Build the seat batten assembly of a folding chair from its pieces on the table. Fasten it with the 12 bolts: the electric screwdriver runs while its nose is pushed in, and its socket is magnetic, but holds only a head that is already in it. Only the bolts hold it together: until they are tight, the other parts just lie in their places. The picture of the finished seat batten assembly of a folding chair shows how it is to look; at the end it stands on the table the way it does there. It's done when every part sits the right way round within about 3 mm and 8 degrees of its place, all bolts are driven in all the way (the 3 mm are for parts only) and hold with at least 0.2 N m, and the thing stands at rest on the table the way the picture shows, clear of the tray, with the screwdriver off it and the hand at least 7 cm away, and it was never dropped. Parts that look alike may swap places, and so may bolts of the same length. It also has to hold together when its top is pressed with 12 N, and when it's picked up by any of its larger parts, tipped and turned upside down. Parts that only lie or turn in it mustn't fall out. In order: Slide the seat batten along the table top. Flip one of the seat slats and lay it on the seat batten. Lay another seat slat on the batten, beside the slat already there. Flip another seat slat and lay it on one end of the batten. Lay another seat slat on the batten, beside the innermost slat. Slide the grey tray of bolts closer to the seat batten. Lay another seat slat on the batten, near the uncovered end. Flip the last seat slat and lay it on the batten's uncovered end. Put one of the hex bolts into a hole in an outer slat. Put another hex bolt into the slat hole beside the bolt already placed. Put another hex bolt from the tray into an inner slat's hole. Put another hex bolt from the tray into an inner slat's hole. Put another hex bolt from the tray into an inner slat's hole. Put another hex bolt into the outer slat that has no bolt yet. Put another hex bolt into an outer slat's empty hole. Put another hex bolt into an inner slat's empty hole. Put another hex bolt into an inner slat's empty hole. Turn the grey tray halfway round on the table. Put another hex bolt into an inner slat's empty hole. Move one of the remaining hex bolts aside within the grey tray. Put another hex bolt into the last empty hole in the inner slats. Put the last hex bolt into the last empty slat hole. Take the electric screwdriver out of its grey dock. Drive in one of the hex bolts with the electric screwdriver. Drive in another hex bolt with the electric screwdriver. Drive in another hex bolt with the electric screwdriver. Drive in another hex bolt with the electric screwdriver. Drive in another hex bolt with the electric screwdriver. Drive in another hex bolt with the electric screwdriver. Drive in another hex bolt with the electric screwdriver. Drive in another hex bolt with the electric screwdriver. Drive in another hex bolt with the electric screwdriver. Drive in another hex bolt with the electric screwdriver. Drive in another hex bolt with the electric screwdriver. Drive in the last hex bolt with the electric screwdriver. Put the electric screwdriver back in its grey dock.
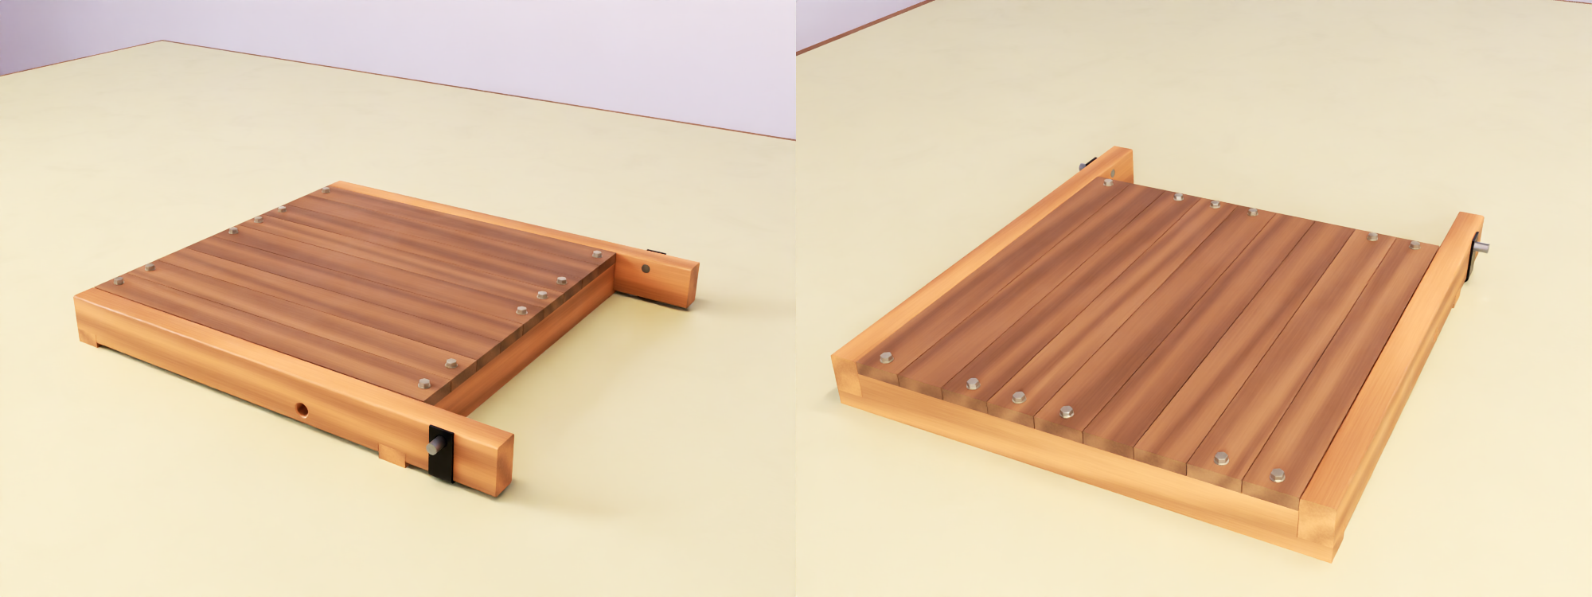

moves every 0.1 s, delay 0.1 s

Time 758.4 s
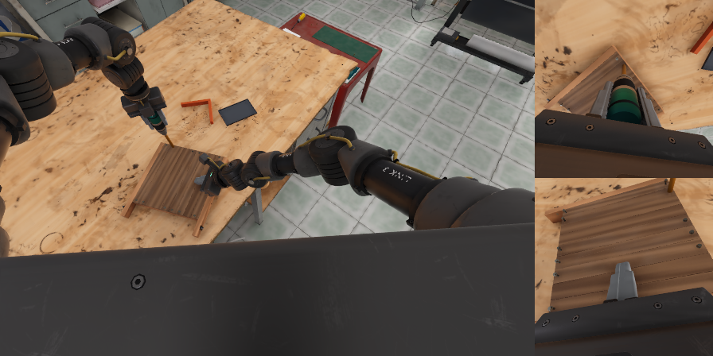C565 R435688337425563520526500596000e536606312 L407658375500600499592501540035e398564321

hold
hold
hold
hold
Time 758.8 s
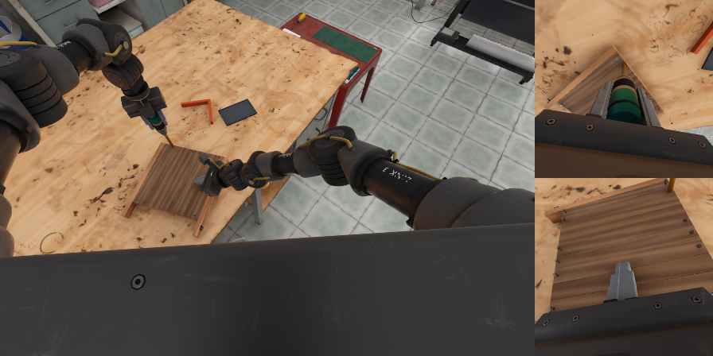C565 R435689337425563521526500596000e536606312 L407658375500600499592500540035e398568321

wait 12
L499506501
L500504501
L500500501e497496499
L499495502
L496490503e496486501
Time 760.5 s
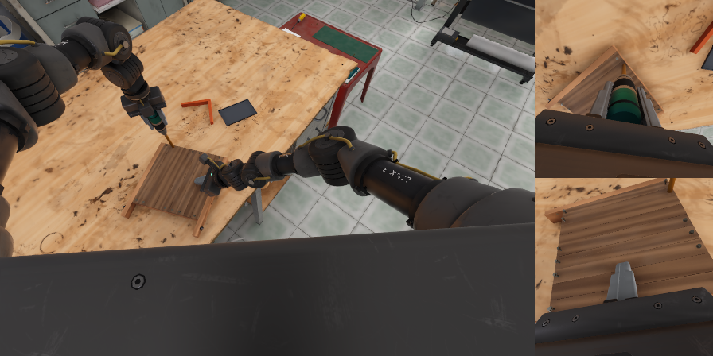C565 R435689336425563520526500596000e536606312 L407657375500600499592500540035e398567320

L491483504
L487479504e493479500
L486484503
L488489503
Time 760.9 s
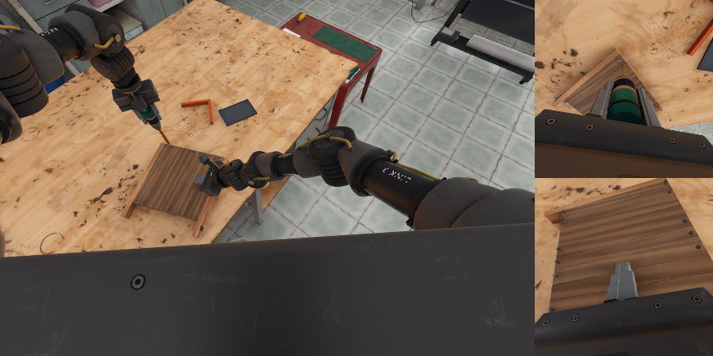C565 R435689336425563520526500596000e536606312 L403651376500600499592500540035e396561321

L493496502
hold
hold
hold
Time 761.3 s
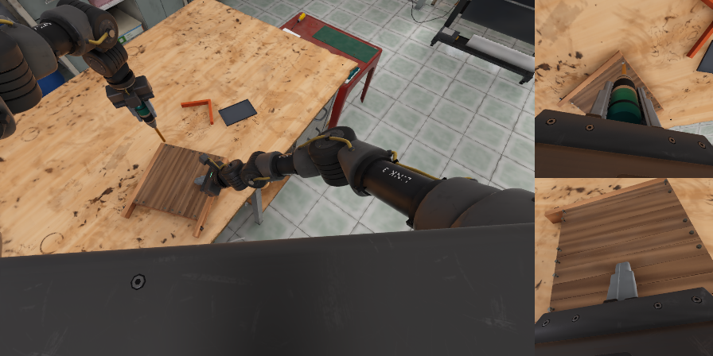C565 R435689336425563520526500596000e536606312 L401649376500600499592500540035e396559320

hold
hold
hold
hold
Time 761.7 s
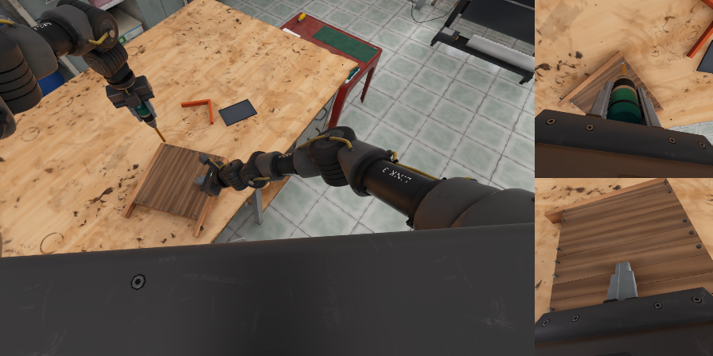C565 R435689336425563520526500596000e536606312 L401649376500600499592500540035e396559320

hold
hold
hold
hold
hold
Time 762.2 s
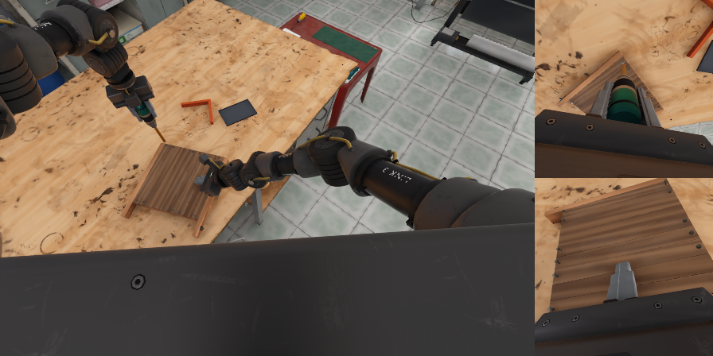C565 R435689336425563520526500596000e536606312 L401649376500600499592500540035e396559321

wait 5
L498501501
L497503500
L497505500
L498506501
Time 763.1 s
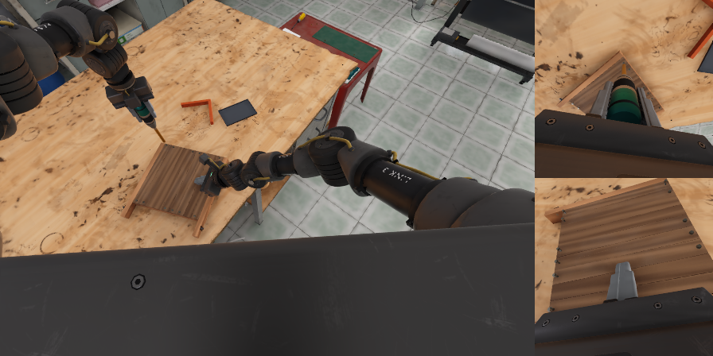C565 R435689336425563520526500596000e536606312 L400650376500600499592500540035e395560320

L499506501
L500507501
L500507501
L500507501
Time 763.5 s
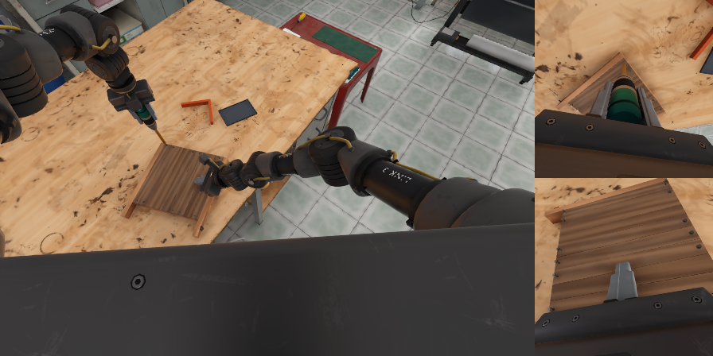C565 R435689336425563520526500596000e536606312 L400653376501600499592500540035e397562321

L499506501
L500505500
L500504501
L499504501
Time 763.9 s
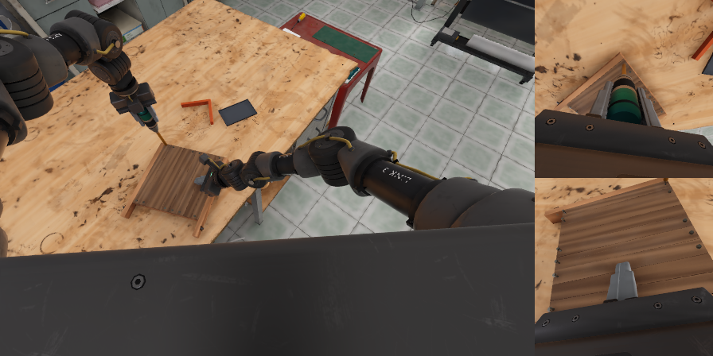C565 R435689336425563520526500596000e536606312 L400655376500600499592500540035e397563321

L499505500
L499505500
L499505500
L499506500
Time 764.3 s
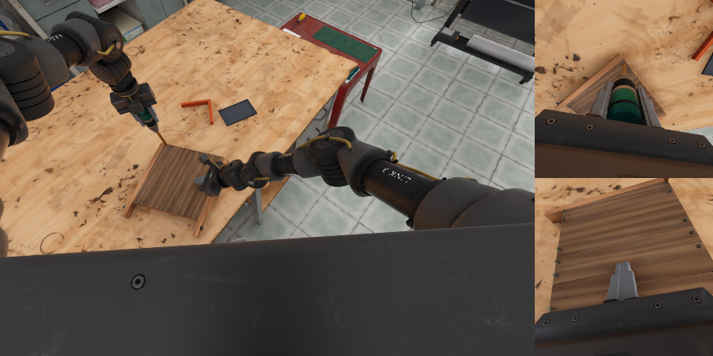C565 R435689336425563520526500596000e536606312 L400656377500600499592500540035e397564321

L499506500
hold
L499506500
L499506500
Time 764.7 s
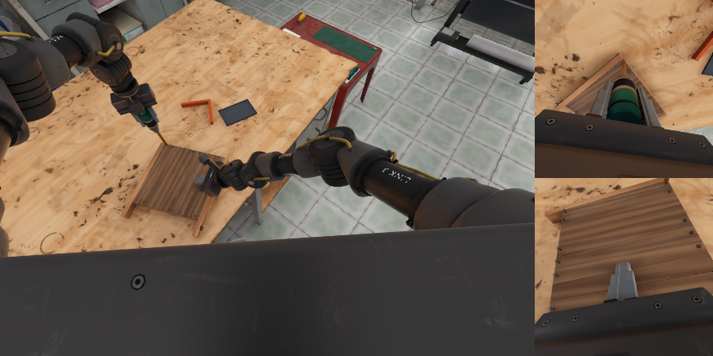C565 R435689336425563520526500596000e536606312 L400656377501600499592500540035e397564321

L499506500
L499506500
hold
L499506500
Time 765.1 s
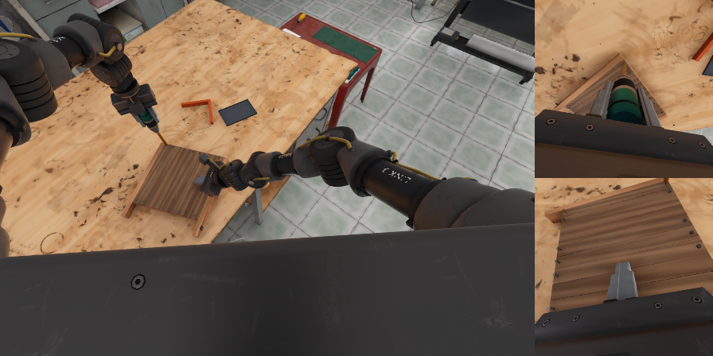C565 R435689337425563520526500596000e536606312 L400657377501600499592500540035e398564321

L499506500
L499507500
hold
hold
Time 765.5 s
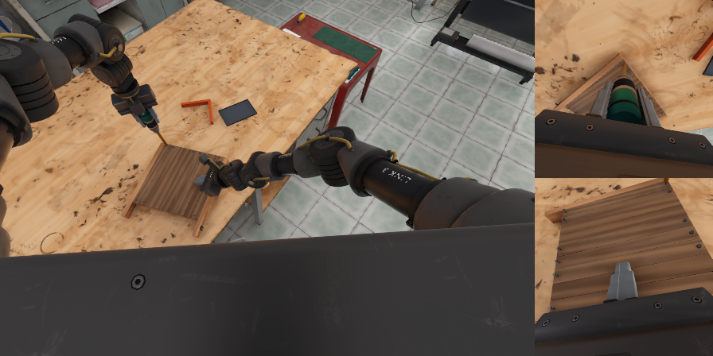C565 R435689337425563520526500596000e536606312 L400657377500600499592500540035e398565321

L499506500
L499507500
hold
hold
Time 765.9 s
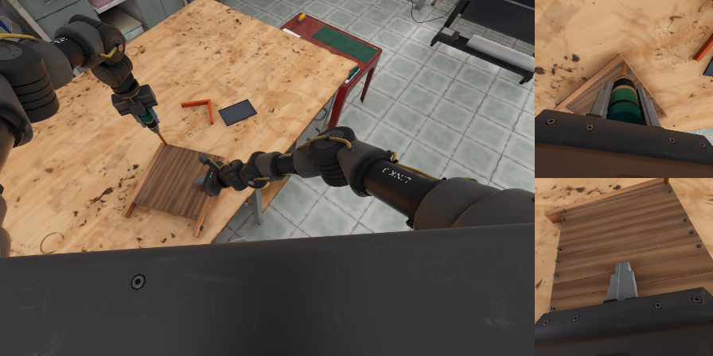C565 R435689337425563521526500596000e536606312 L400657377500600499592500540035e398565321

hold
hold
L499507500
hold
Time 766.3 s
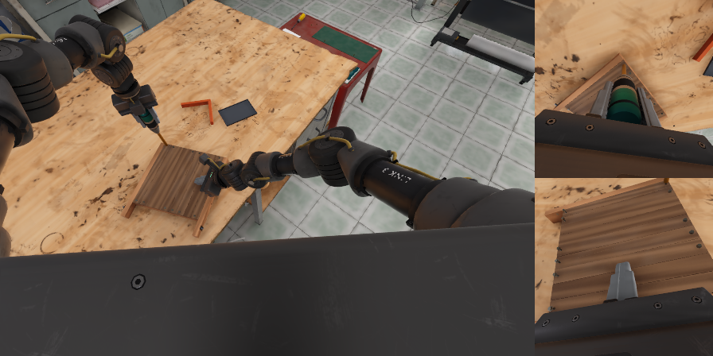C565 R435689337425563520526500596000e536606312 L400657377500600499592500540035e398565321

hold
hold
L499507500
hold
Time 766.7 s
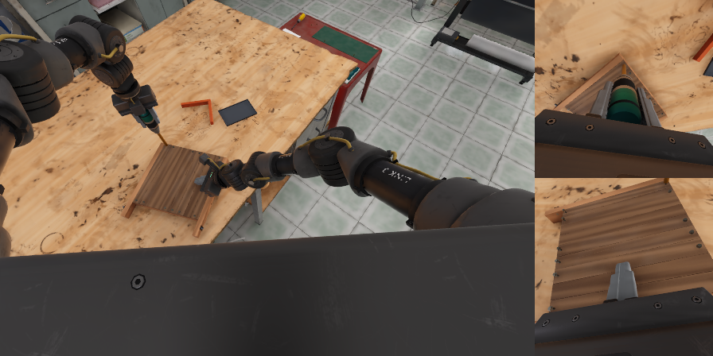C565 R435689337425563520526500596000e536606312 L400657377500600499592500540035e399565321

hold
hold
hold
L499507500
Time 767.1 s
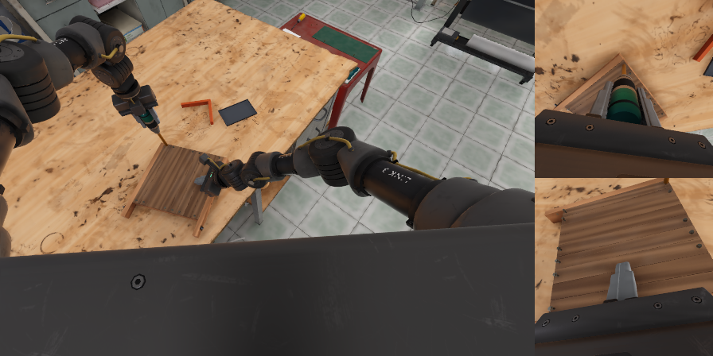C565 R435689337425563520526500596000e536606312 L400658377500600499592500540035e399565321

hold
hold
hold
hold
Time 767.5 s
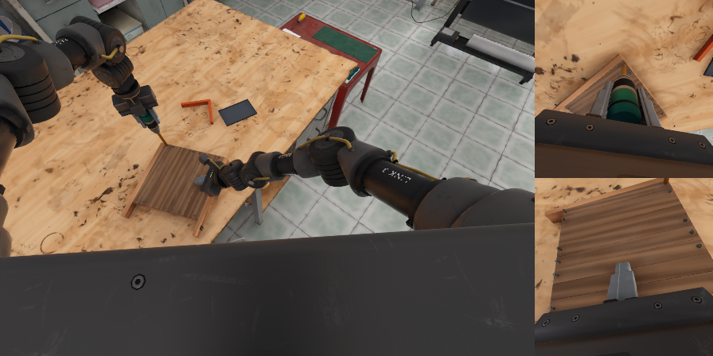C565 R435689337425563520526500596000e536606312 L400658377500600499592500540035e399565321

L499507500
hold
hold
hold
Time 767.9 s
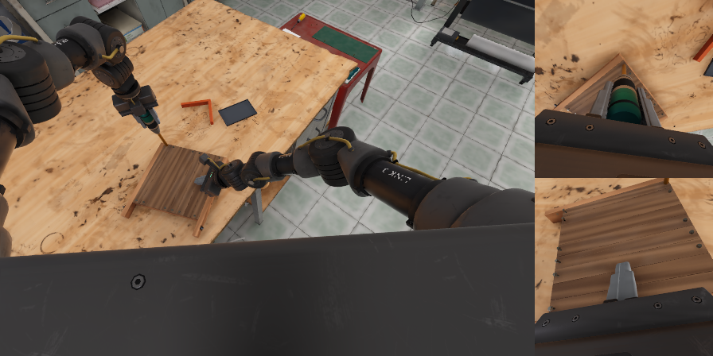C565 R435689337425563520526500596000e536606312 L400658377500600499592500540035e399565321

hold
L499507500
hold
hold
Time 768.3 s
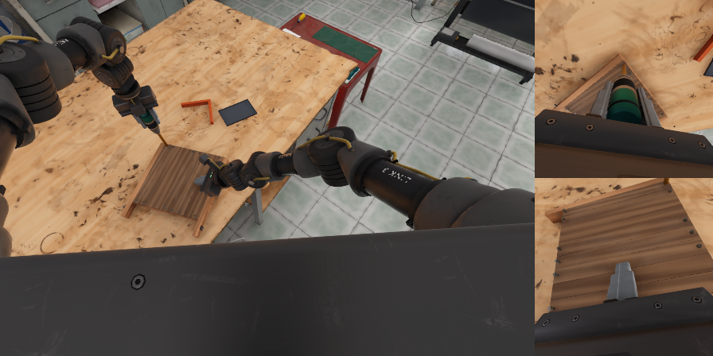C565 R435689337425563520526500596000e536606312 L400658377500600499592500540035e399566321

hold
hold
hold
hold
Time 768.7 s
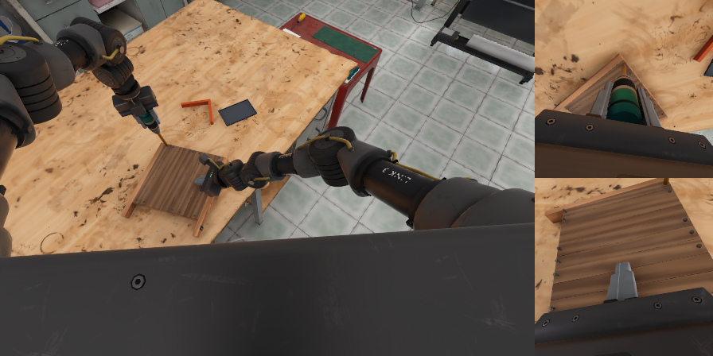C565 R435689336425563520526500596000e536606312 L400658377500600499592500540035e399566321

hold
hold
hold
Le505510499
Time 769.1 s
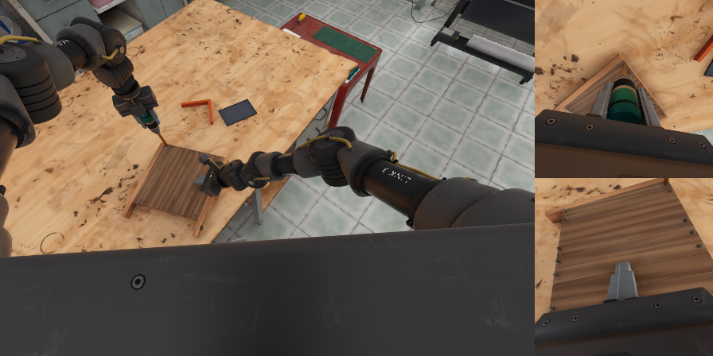C565 R435689337425563520526500596000e536606312 L400658377500600499592500540035e399566321

hold
hold
hold
hold
